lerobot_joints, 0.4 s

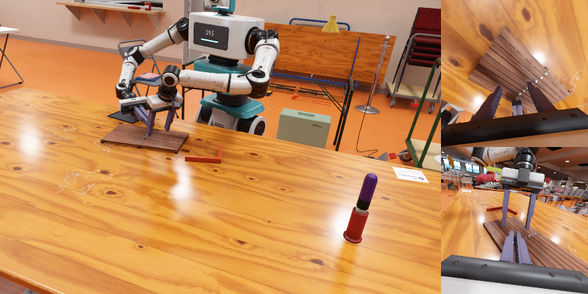R joints 47 45 -76 89 -33 34 -98, 478 -16 50, 16 95 -28, 99 -17 0, 6. L joints 68 29 -74 85 -94 78 132, 491 51 49, -6 -37 -93, 99 -17 0, 71. Torso joints 317. Base. Camera 1262 975 570, -71 -55 -44, -64 77 7
{"right_j1.pos": 46.8, "right_j2.pos": 45.1, "right_j3.pos": -76.2, "right_j4.pos": 88.7, "right_j5.pos": -32.8, "right_j6.pos": 33.8, "right_j7.pos": -98.2, "right_grip.pos": 5, "left_j1.pos": 67.6, "left_j2.pos": 28.9, "left_j3.pos": -73.7, "left_j4.pos": 85.2, "left_j5.pos": -93.8, "left_j6.pos": 78.3, "left_j7.pos": 131.9, "left_grip.pos": 55, "t1.pos": 317.5, "forward.pos": 0.0, "left.pos": 0.0, "turn_left.pos": 0.0}

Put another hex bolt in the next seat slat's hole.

{"right_j1.pos": 46.5, "right_j2.pos": 44.8, "right_j3.pos": -76.2, "right_j4.pos": 88.2, "right_j5.pos": -32.9, "right_j6.pos": 34.0, "right_j7.pos": -98.4, "right_grip.pos": 0, "left_j1.pos": 67.6, "left_j2.pos": 28.9, "left_j3.pos": -73.7, "left_j4.pos": 85.3, "left_j5.pos": -93.8, "left_j6.pos": 78.3, "left_j7.pos": 131.9, "left_grip.pos": 55, "t1.pos": 317.5, "forward.pos": 0.0, "left.pos": 0.0, "turn_left.pos": 0.0}
